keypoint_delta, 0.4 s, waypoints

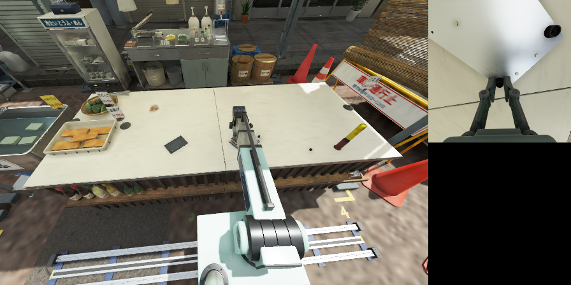R 150 794 667, 1 100 1, -8 1 -100, 16. Base. Head -5 52. Camera 852, 0 79 61, 100 0 0

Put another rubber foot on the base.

R500502500501499512499499489 B500501500 E497499
